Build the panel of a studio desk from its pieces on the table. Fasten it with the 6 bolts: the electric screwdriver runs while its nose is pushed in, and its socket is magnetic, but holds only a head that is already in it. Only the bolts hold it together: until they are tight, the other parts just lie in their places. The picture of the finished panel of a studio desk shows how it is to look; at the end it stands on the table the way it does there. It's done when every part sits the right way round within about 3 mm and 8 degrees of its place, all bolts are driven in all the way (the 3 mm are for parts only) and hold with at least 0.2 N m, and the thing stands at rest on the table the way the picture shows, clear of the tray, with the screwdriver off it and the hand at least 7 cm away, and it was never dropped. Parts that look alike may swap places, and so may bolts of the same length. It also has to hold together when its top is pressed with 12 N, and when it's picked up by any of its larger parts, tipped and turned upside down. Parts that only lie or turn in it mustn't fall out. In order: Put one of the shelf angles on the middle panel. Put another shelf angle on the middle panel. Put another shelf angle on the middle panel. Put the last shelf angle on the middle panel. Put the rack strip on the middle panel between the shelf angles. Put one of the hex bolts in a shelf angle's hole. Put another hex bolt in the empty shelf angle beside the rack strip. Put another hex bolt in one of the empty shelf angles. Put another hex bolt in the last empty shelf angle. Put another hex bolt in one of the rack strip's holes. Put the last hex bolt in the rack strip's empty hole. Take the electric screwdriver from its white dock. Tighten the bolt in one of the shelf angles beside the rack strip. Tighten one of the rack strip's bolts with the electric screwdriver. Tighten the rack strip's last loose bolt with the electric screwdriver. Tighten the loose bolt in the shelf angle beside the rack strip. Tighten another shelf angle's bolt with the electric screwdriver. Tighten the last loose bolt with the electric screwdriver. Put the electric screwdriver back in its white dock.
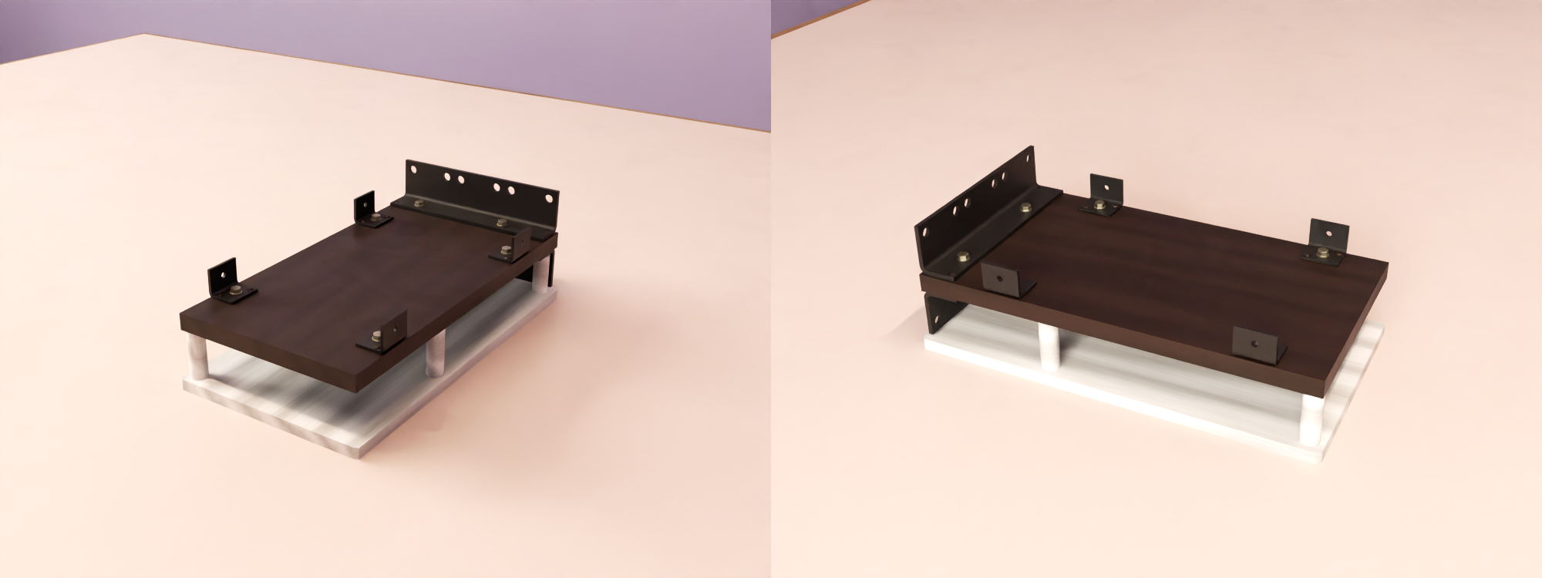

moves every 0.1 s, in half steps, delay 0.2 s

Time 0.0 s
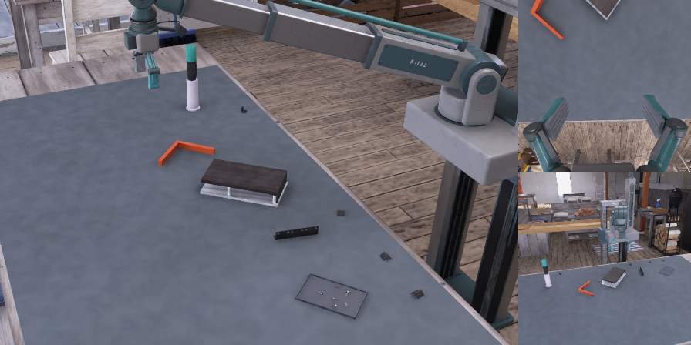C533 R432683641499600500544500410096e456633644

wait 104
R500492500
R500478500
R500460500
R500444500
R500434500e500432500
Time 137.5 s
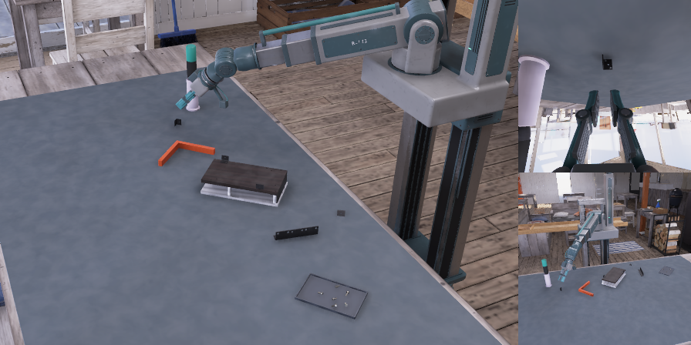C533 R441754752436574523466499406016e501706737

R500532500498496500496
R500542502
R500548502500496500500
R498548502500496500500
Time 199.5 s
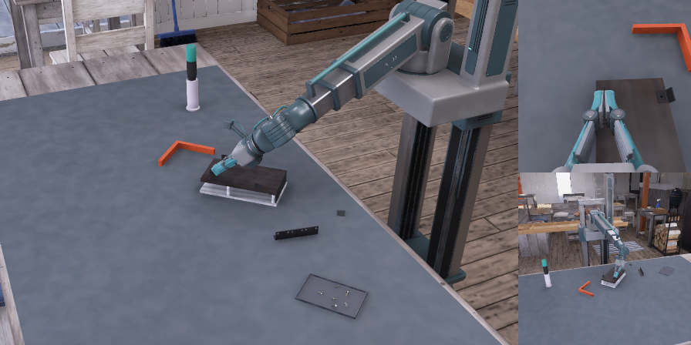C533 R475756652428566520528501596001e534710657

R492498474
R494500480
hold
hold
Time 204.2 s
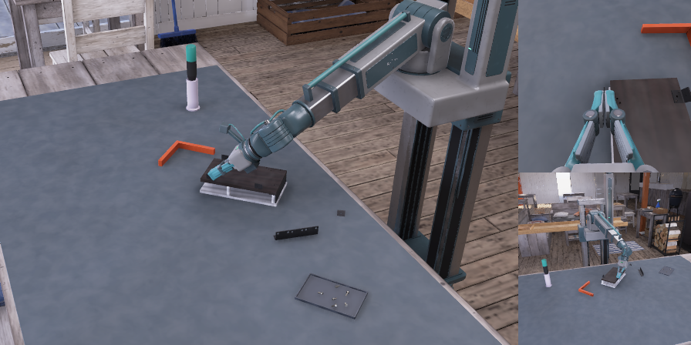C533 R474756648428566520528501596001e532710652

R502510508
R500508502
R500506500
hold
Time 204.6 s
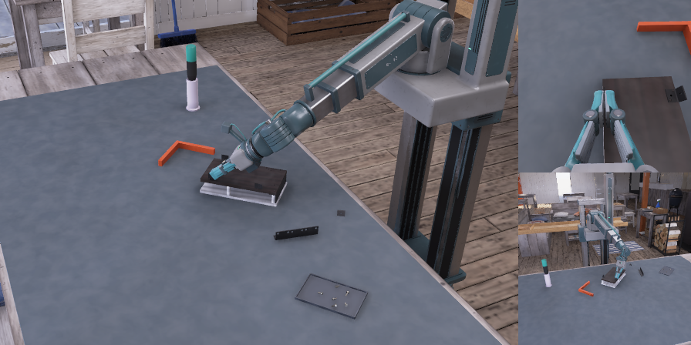C533 R475758651428566520527501596001e533712654

hold
R500504500500500498500
hold
hold
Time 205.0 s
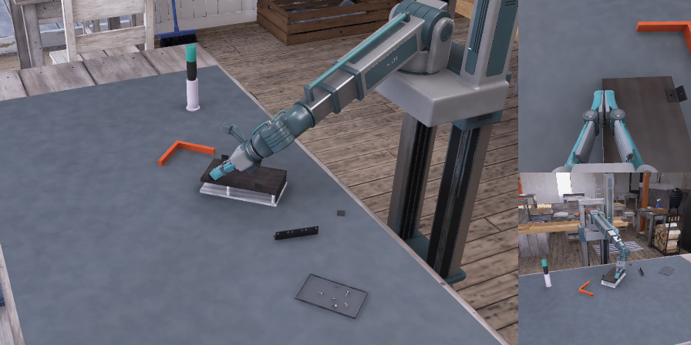C533 R475758651427566520527501596001e533712654

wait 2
R500504498
R500502496
R498502494
R498502490
hold
R500502496
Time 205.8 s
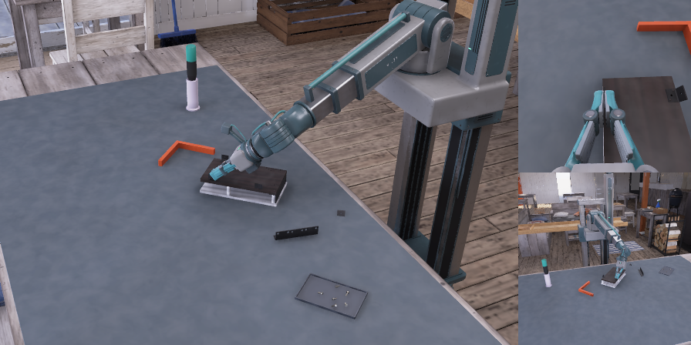C533 R474758650428566521527500596001e533712654

R502502500
R502500504
R500500504
R498500502
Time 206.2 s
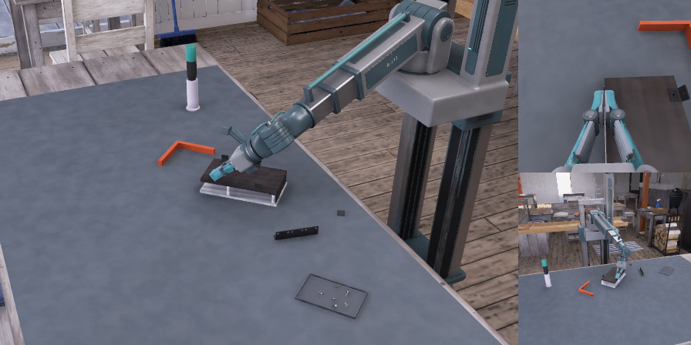C533 R474758650428566520527500596001e533712653

hold
R498502498
hold
R500504500
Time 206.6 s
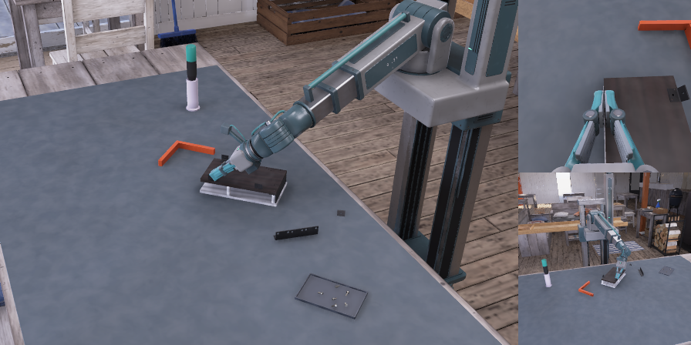C533 R474758650428567520527501596001e533712654

R500506500
hold
hold
hold
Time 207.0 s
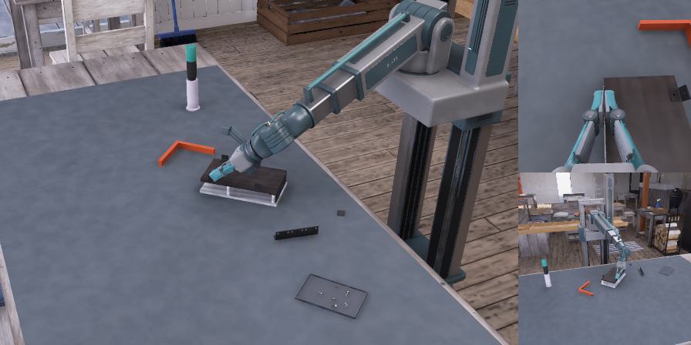C533 R474758650428566520527500596001e533712654

hold
hold
hold
R500502500
R500500500500500500514
R500500500500500500504
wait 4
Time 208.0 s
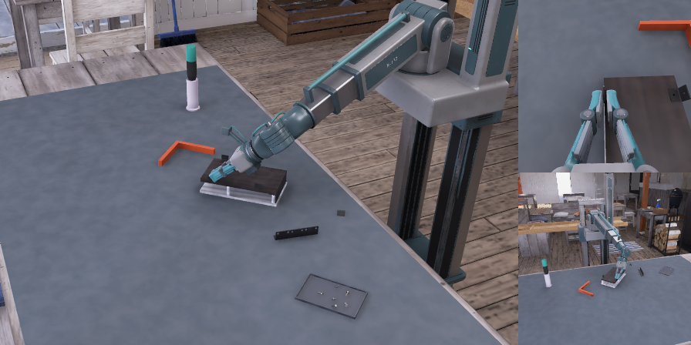C533 R474758650428566520527500596012e533713653

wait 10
R502498498
R506496498
R512488496500500500505
R520482496
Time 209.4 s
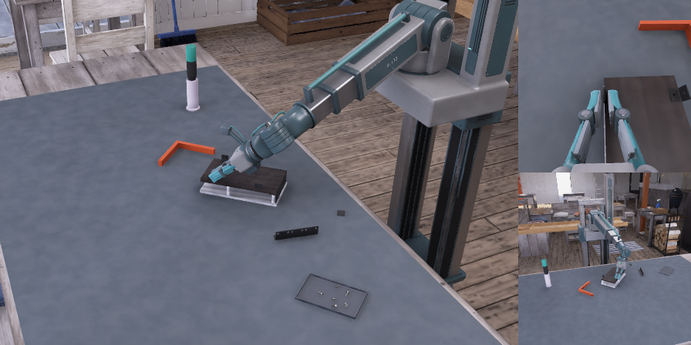C533 R474758650428566520527500596010e533713653

R526476494500500500503
R530474493
R528474494
R522480494
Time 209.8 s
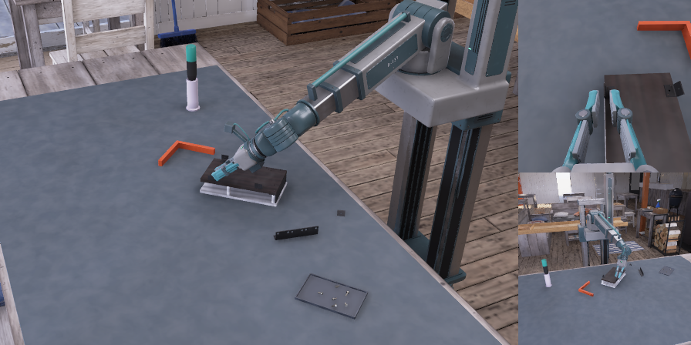C533 R477756649428566520527500596015e536710653

R514488496
R506494498
hold
hold
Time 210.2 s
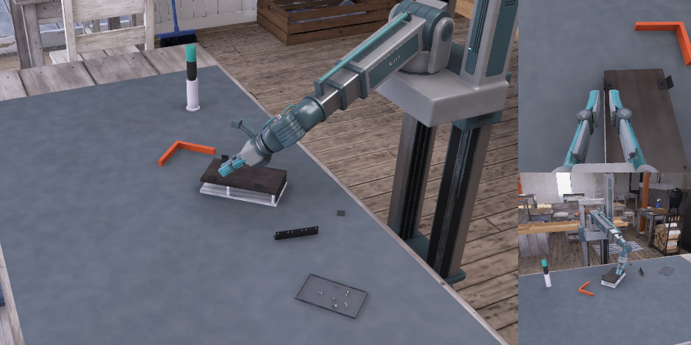C533 R481752648428566520527500596013e539707652

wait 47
R500498500
R500494500
R500488500
R500482500
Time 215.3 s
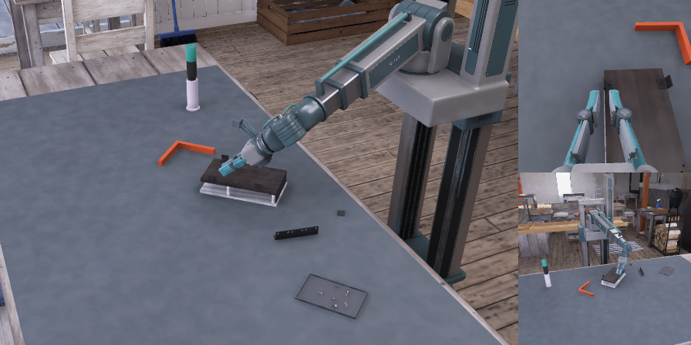C533 R482751648428566520527500596013e540707652

R502480500
R502480500
R502484500
R500488498
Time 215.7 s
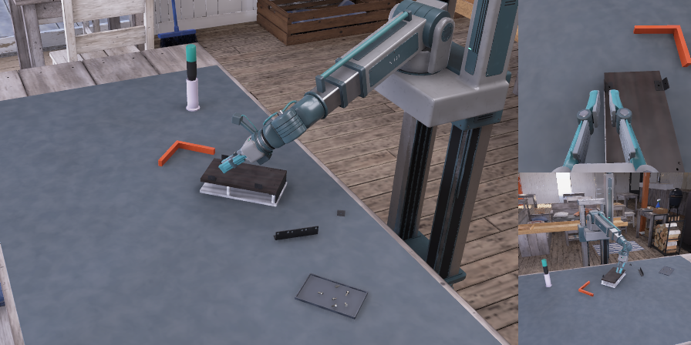C533 R482749648428566520527500596013e540704653

hold
hold
hold
hold
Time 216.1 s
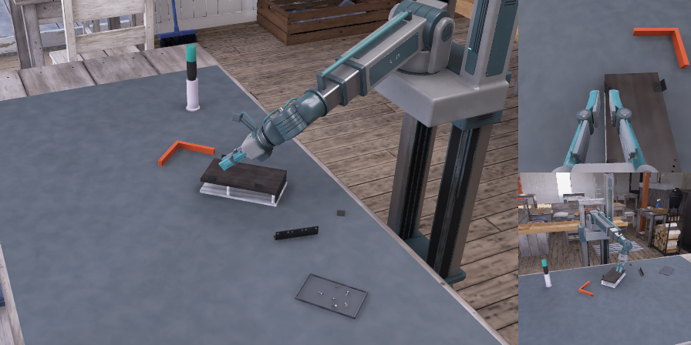C533 R482747648428566520527500596013e540703652

hold
B500498500
B500489500
B500475500
B500461499
B499450499
B499443499
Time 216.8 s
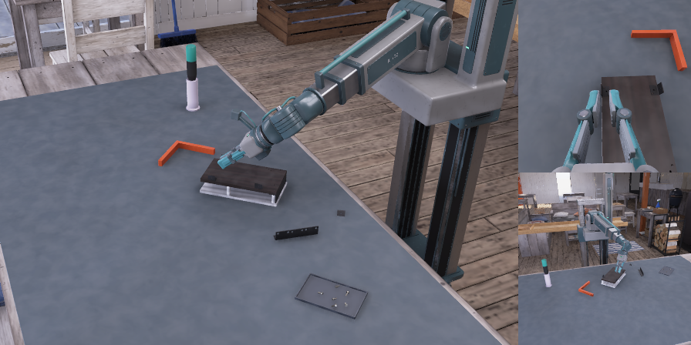C533 R480747651428566520527500596013e538703657

R500500502 B500440500
B499442500
B499448499
B500457499
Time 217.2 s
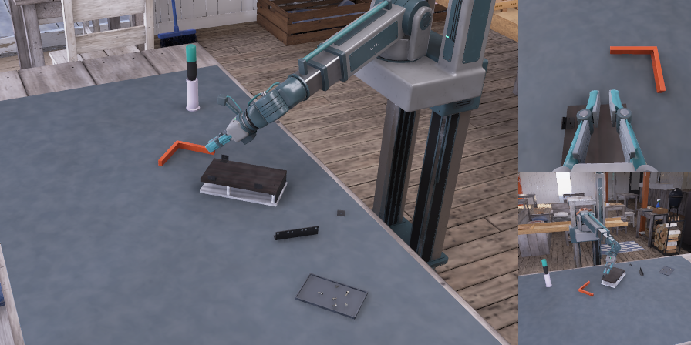C533 R469747674428566520527500596013e527703678

B500469500
B500484500
hold
hold
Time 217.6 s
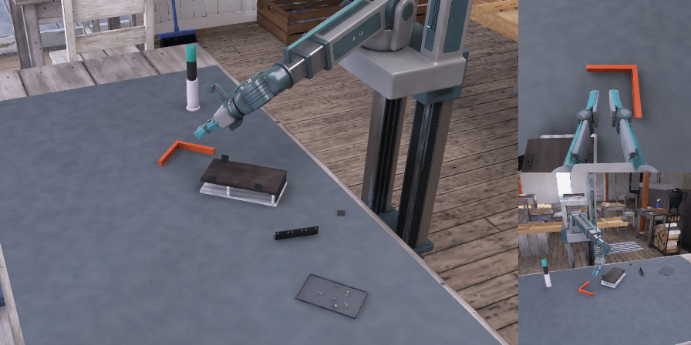C533 R460747692428566520527500596013e519703696

hold
hold
hold
hold
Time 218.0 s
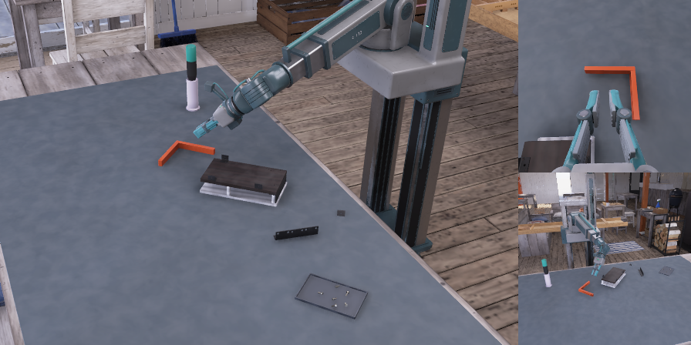C533 R460747692428566520528500596013e519703697

hold
hold
hold
hold
hold
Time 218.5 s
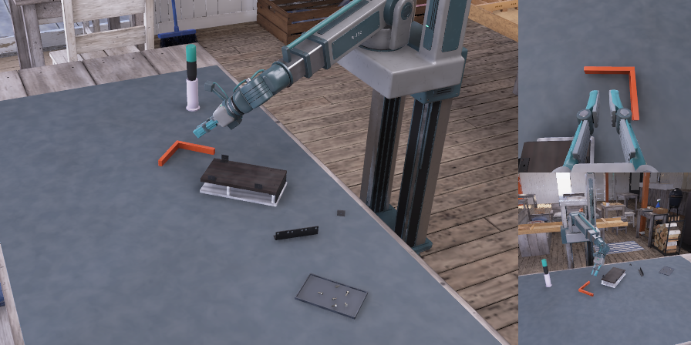C533 R460747692428566521528500596013e519703697

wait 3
R500500500500500500505
R508500496498500498500
R518502490496502496500
R540504477494504492500
R559506467490506488504
R581506454486510484500
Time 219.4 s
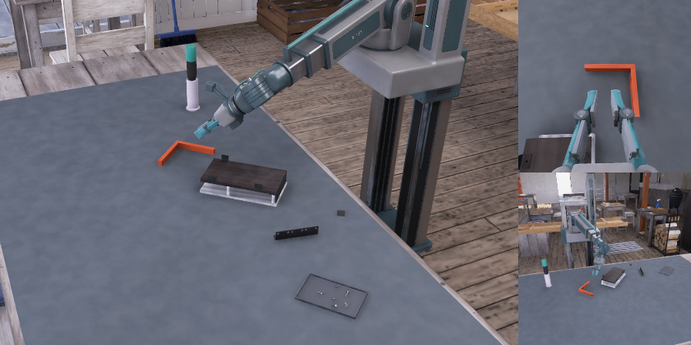C533 R462747691429567520528501596018e519702697

R595506446484512482504
R603510442482514478500
R605512440482514478503
R605512440481514476500
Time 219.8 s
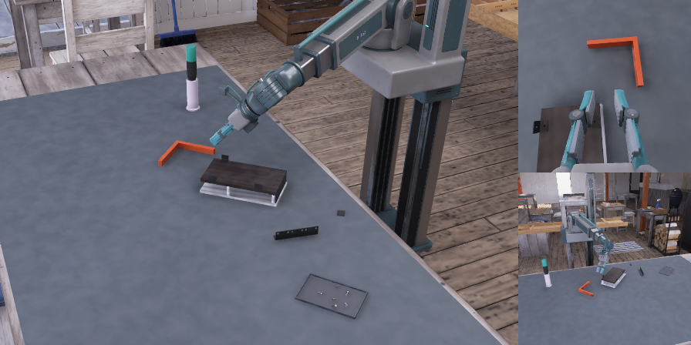C533 R476748683436575518534506594027e526700692

R605512438483514476504
R605512438483514476500
R605514436483514476504
R607514436485516476500
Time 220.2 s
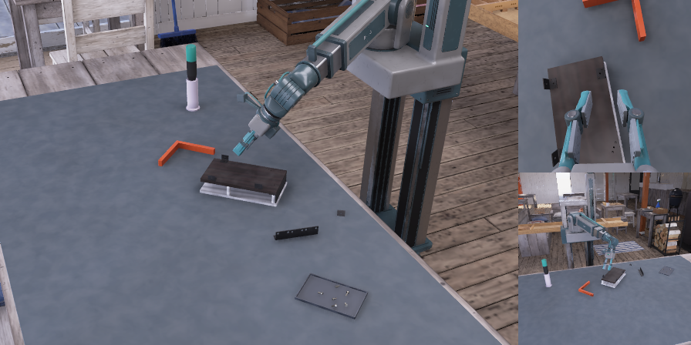C533 R494750673448584514543511590035e536697685

R607514436485516476503
R607512434485516476500
R605512434485516476504
R605512436485516474500
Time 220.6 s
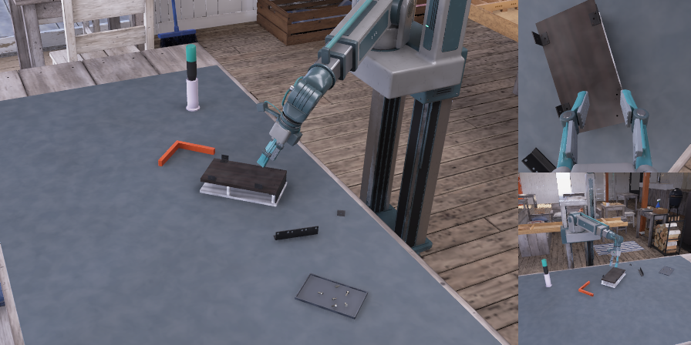C533 R513752662461591511552512584044e545695678

R605514436487516474503
R607514436487518474500
R609512434489518474504
R607512434489518474500
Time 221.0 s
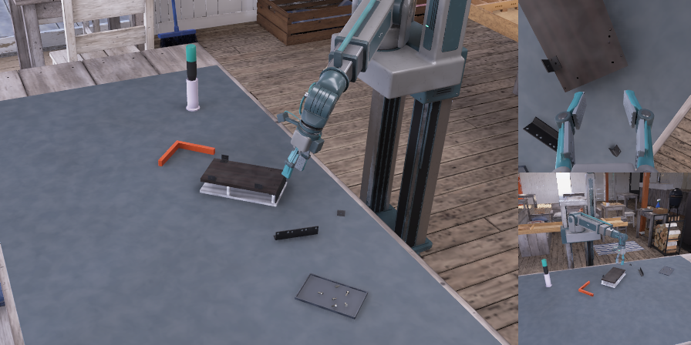C533 R531754651475597506562511578053e553695671

R603514434489516474500
R595512440491516476503
R583510446492514478504
R563508461494512484500
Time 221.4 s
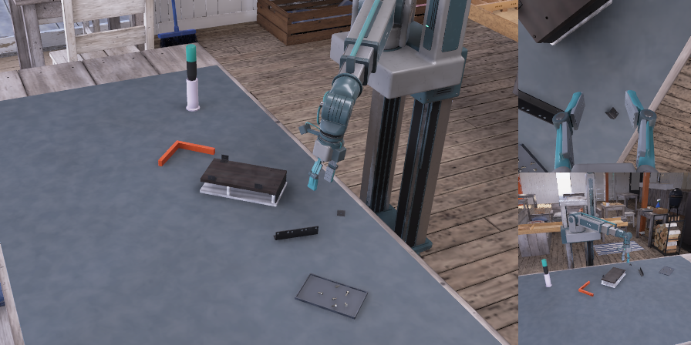C533 R549757640490599502571506571060e561695663

R543506473496508488500
R524502487
hold
hold
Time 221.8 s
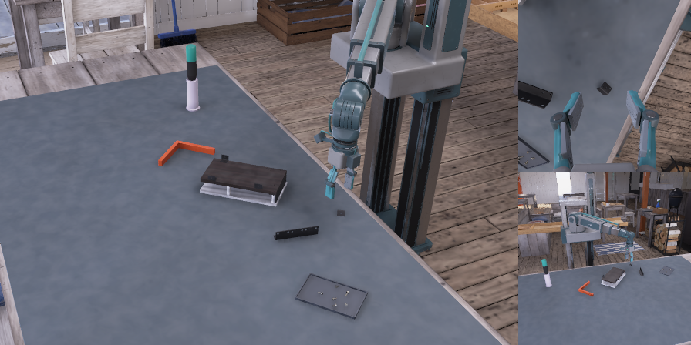C533 R559758633499600500575501566062e566696657

hold
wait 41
B500502500
B500506500
B500512500
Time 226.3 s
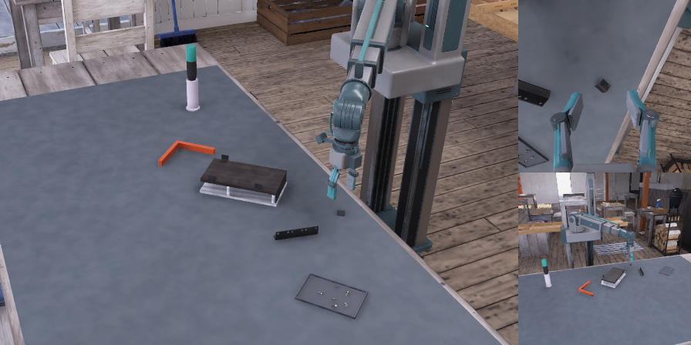C533 R560758633500600499575501566062e566696657

B500519500
R500502498 B500525500
B500531500
B500536500
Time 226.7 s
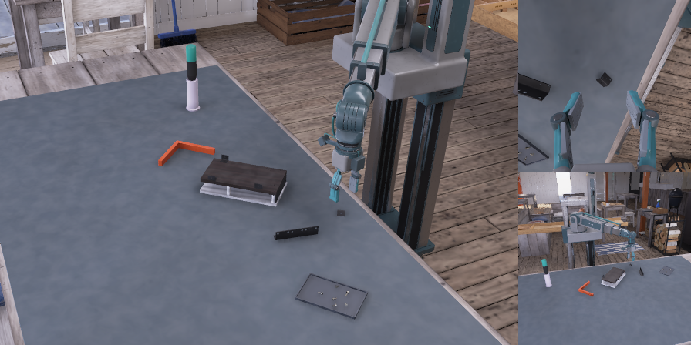C533 R562758629500600499575501566062e568696653

B501542500
B501547500
B500551500
B500555500
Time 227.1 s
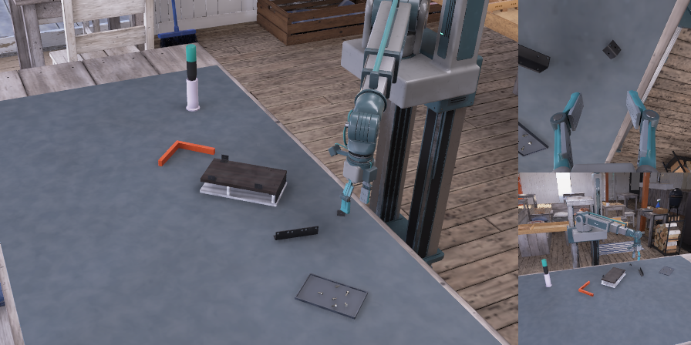C533 R569758615500600499575501566062e575696639

B500559500
B501563500
B501566500
B500569500
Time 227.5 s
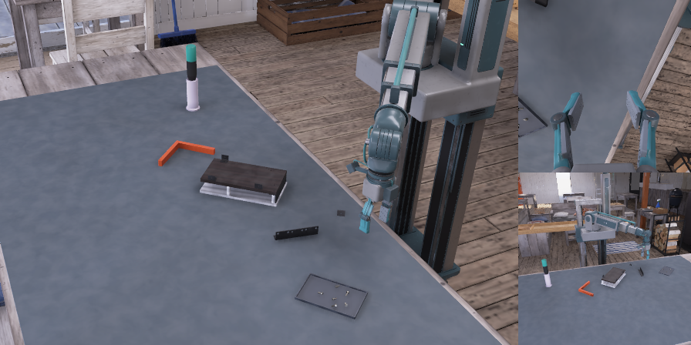C533 R579758593500600499575501566062e585696617

B500571500
B501572500
B501573500
R500500500 B500573500
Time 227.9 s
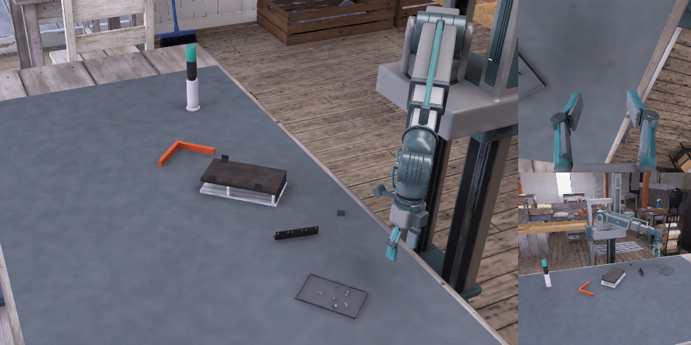C533 R592758567500600499575501566062e598696590

B501573500
B501573500
B500572500
B500570500
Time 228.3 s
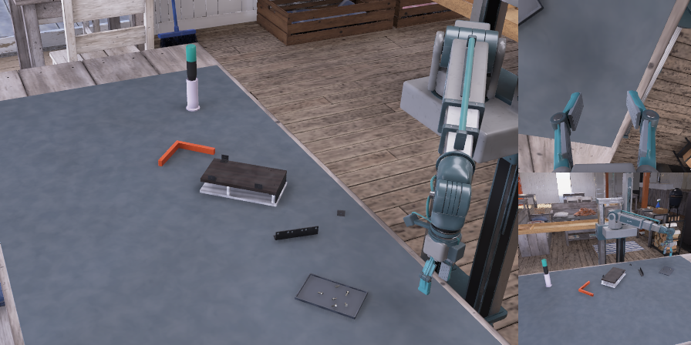C533 R606758538500600499575501566062e612696561

B501567500
B501565499
B500562500
B500558500
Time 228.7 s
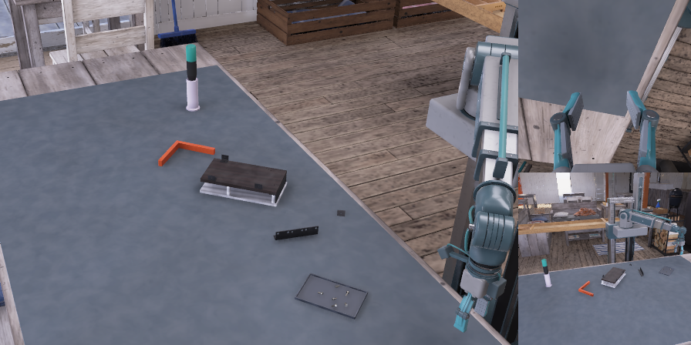C533 R619758510500600499575501566062e625696534

B501554500
B501550500
B500545500
B500540500
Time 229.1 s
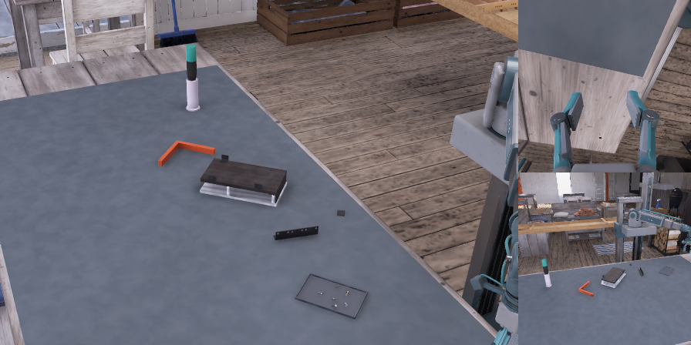C533 R630758487500600499576501566062e636696511

B500534500
B500529500
B500523500
B500517500
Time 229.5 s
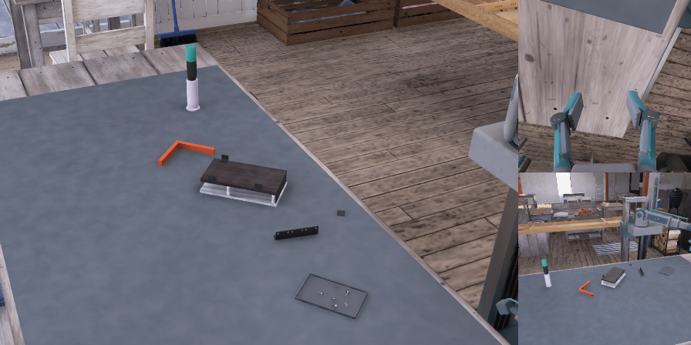C533 R638758471500600500576500566062e644696495

B501510500
B500504500
hold
hold
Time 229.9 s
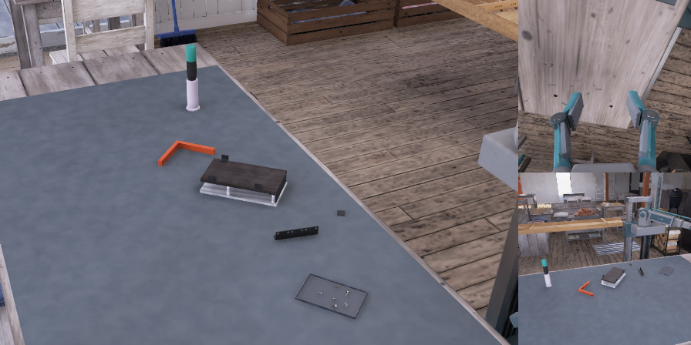C533 R641758464500600500576501566062e647696487

hold
hold
hold
hold
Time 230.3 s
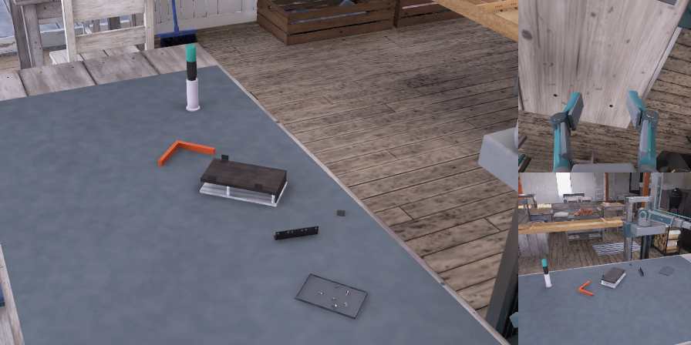C533 R641758464500600499576500566062e647696488

hold
hold
hold
hold
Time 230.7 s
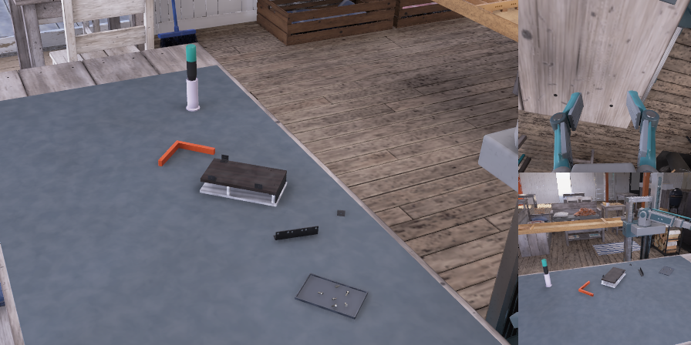C533 R641758464500600499576501566062e647696488

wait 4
R498500504500504500500
R494500514500510500500
R485502532500522500503
R475504553500536500503
R464504575500552500497
R454504593500566500500
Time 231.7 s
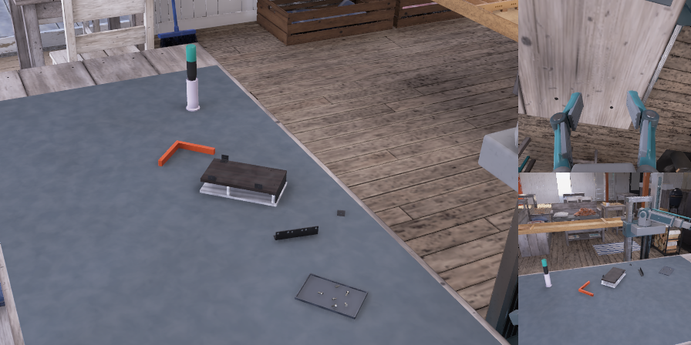C533 R640758466500600499579500561062e647696490

R448502605500574500500
R444502611500578500500
R444500611500578502497
R446500611500578502500
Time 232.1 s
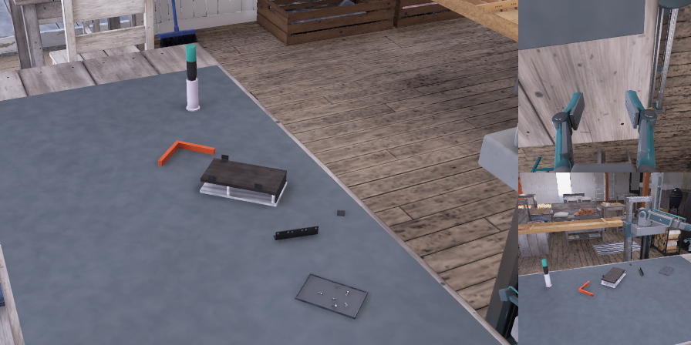C533 R633759480500600499595500530059e641696504

R442500607502578500500
R436500597502578500500
R424500584502578500497
R416500576500576502500
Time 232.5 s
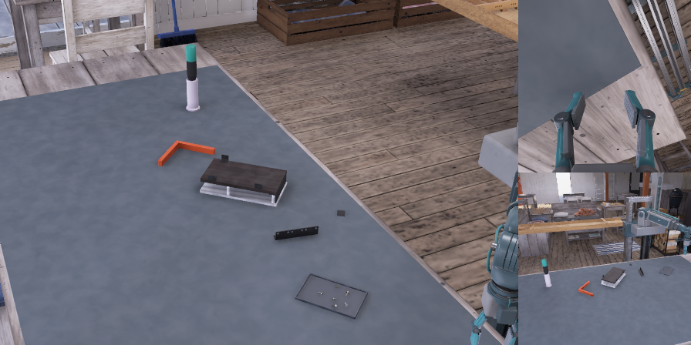C533 R623759500500600499599500483056e634696521

R410502574500578502500
R408502576500578502500
R408502582502578500497
R410502590502578500500
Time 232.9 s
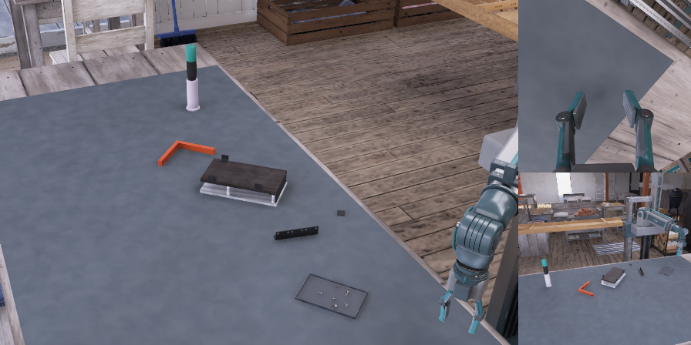C533 R609759514500600499580499441053e624696533

R412502598502578500500
R414502606502578502500
R418504612502576502496
R423504620502576502500
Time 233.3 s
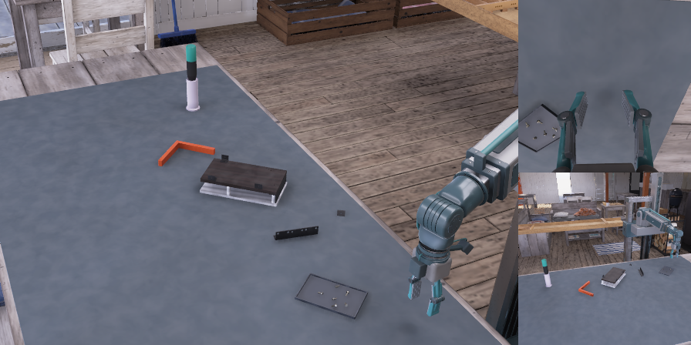C533 R594759529501600499544499410050e611696545

R429504626502578502500
R435504629502578502500
R443504631502578502497
R449506633500578500500
